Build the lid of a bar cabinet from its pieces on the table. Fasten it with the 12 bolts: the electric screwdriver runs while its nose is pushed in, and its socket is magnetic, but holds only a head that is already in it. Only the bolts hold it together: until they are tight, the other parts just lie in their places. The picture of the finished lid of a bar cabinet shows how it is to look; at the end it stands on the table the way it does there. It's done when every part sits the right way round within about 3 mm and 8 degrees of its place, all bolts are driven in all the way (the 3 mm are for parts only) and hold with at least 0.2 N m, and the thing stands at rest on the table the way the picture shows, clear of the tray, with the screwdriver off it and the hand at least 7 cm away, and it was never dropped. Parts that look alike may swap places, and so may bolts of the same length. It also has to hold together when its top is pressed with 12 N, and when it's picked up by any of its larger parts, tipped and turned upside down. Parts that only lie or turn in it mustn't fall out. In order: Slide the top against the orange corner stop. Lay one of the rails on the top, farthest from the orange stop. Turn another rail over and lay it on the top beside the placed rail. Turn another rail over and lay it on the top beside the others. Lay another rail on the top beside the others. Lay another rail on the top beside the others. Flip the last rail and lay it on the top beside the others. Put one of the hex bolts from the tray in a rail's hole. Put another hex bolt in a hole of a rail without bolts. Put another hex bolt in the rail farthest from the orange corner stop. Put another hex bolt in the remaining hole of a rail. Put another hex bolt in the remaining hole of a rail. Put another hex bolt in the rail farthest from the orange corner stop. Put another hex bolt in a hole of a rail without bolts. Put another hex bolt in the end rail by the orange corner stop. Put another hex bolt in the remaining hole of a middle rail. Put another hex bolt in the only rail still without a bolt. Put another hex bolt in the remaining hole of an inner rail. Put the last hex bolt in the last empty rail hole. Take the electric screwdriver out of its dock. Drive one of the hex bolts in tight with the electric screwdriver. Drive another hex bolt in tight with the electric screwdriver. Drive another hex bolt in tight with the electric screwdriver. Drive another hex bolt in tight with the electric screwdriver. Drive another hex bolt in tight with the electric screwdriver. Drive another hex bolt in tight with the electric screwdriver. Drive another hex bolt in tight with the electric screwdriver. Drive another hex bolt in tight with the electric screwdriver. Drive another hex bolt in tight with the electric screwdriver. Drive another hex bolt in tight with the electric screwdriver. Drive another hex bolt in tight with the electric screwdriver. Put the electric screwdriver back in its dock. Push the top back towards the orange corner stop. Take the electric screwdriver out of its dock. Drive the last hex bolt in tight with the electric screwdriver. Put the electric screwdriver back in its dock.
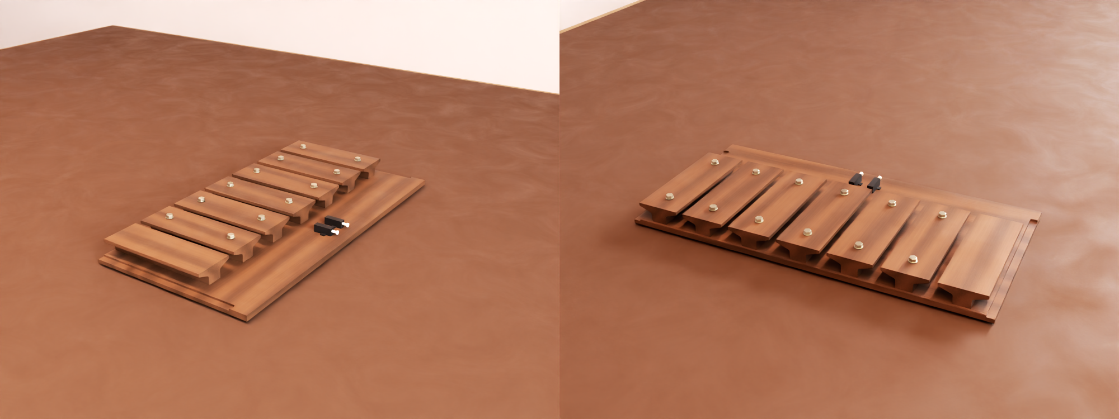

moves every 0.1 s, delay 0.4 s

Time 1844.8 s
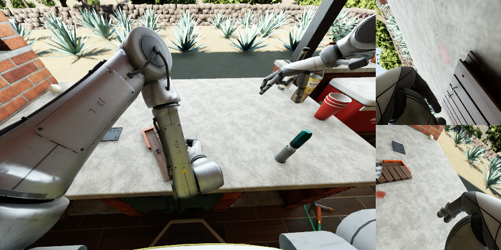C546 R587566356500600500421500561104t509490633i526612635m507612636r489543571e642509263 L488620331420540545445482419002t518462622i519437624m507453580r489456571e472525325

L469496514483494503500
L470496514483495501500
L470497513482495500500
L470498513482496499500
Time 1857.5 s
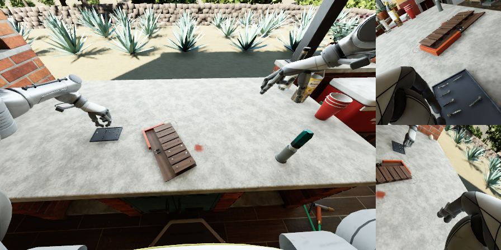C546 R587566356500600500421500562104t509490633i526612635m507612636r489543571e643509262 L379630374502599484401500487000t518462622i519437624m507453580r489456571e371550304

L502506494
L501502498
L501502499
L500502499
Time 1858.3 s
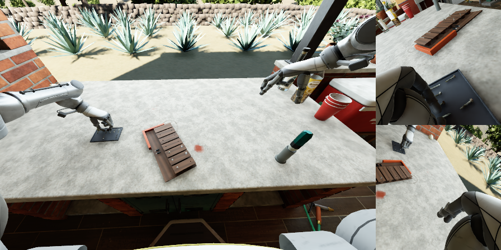C546 R587567356500600500421500562104t509490633i526612635m507612636r489543571e643509262 L381635370502599484401500487000t518462622i519437624m507453580r489456571e368550301

Lt501495500i501505500
Lt501495500i501505500
Lt500499500i500501500
Lt500496498i500504498m500500498r500500498
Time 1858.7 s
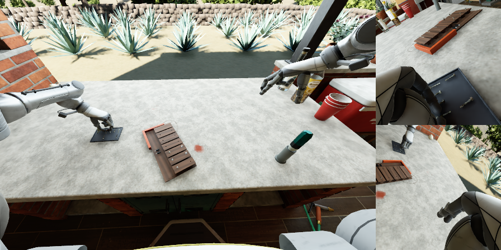C546 R587566356500600500421500562104t509490633i526612635m507612636r489543571e643509262 L381635370502599484401500487000t518461622i519437624m507453580r489456571e369551302

Lm500500496r500500497
Lr500500497
Lm500500497r500500497
Lm500500497r500500497
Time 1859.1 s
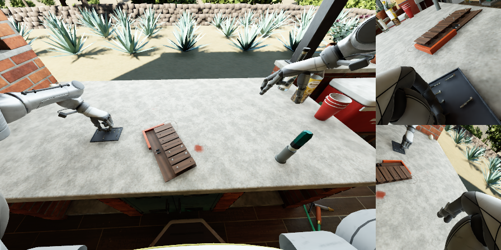C546 R587566356500600500421500562104t509490633i526612635m507612636r489543571e643509262 L381635370502599484401500487000t518457623i520442624m507453580r489456571e369551301

Lm500500497r500499497
hold
hold
hold
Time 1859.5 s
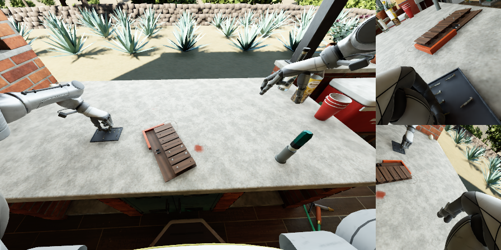C546 R587566356500600500421500562104t509490633i526612635m507612636r489543571e643509262 L381635370502599484401500487000t519456622i520444623m507453576r489456567e369551302

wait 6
Li500502500
hold
Lt500496499
Lt500496499
Lt500496499
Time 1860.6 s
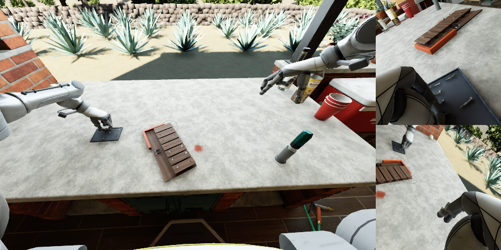C546 R587566356500600500421500562104t509490633i526612635m507612636r489543571e643509262 L381635370502599484401500487000t519456622i520444623m507453573r489455565e369551302

hold
hold
hold
hold
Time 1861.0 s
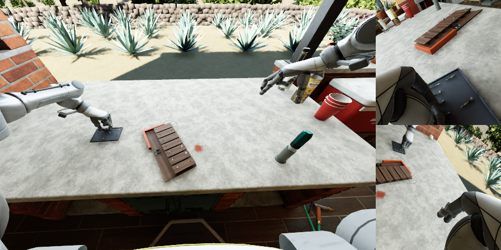C546 R587566356500600500421500562104t509490633i526612635m507612636r489543571e643509262 L381635370502599484401500487000t519456622i520444623m507453573r489455565e369551302

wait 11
Lt500497498
hold
hold
hold
hold
hold
Li500501499
hold
Lt500496499
hold
Lt500497499
Lt500497499
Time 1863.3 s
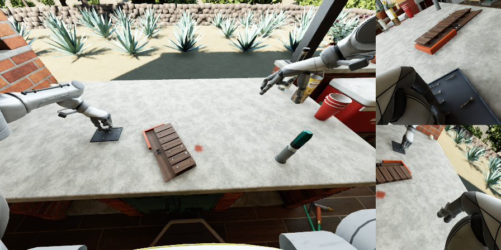C546 R587566356500600500421500562104t509490633i526612635m507612636r489543571e643509262 L381635370502599484401500487000t519456622i520444623m507453573r489455565e369551302

Lt500497499
Lt500497499
Lt500497499
Lt500497499
Lt500497499
Lt500497499
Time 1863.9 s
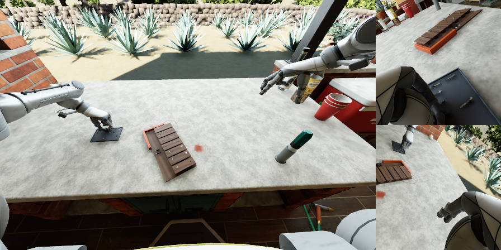C546 R587566356500600500421500562104t509490633i526612635m507612636r489543571e643509262 L381635370502599484401500487000t519455622i520443623m507453573r489455565e369551302

Lt500497499
Lt500497499
Lt500497499
Lt500497498
Lt500497498
Lt500497499
Lt500497499
Lt500497499
Lt500497499
Lt500497499
Lt500497499
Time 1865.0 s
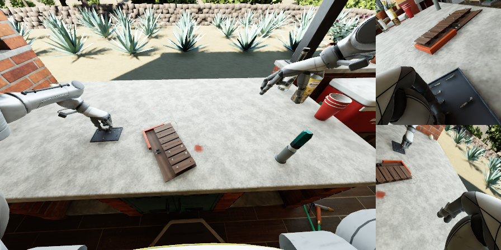C546 R587566356500600500421500562104t509490633i526612635m507612636r489543571e643509262 L381635370502599484401500487000t519455622i520443623m507453573r489455565e369551302

Lt500497499
Lt500497499
Lt500497499
Lt499497499
Lt499497499
Lt499497499
Lt499497499
Lt499497499
Lt499497498
Lt499497498
Lt499497499
Lt499497499i500502500
Lt499497499
Lt499497499
Lt499497498
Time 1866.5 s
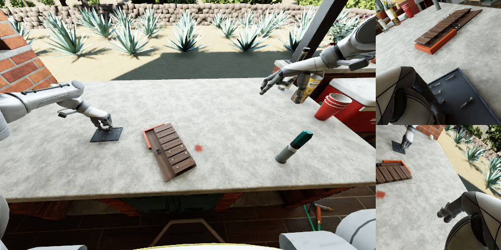C546 R587566356500600500421500562104t509490633i526612635m507612636r489543571e643509262 L381635370502599484401500487000t519455622i520443623m507453573r489455565e369551302

Lt499497498
Lt499497498
Lt499496498
Lt499496498
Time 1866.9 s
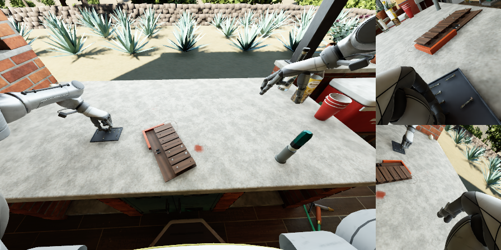C546 R587566356500600500421500562104t509490633i526612635m507612636r489543571e643509262 L381635370502599484401500487000t519455622i520444623m507453573r489455565e369551302

Lt499496498
Lt499496498
Lt499496498
Lt499496498
Lt499496498
Lt499496498
Lt499496498
Lt499496498
Lt499496498
Lt499496498
Lt499496498
Lt499496498
Lt499496498
Lt499496498
Lt499496498
Lt499496498
Lt499496498
Lt499496498
Lt499496498
Lt499496498
Lt499496498
Lt499496498
Lt499496498
Lt499496498
Lt499496498
Lt499496498
Lt499496498
Lt499496498
Lt499496498
Lt499496498
Lt499496498
Lt499496498
Lt499496498
Lt499496498
Lt499496498
Lt499496498
Lt499496498
Lt499496498
Lt499496498
Lt499496498
Lt499496498
Lt499496498
Lt499496498
Lt499496499
Lt499496499
Lt499497498
Lt499497498
Lt499497498
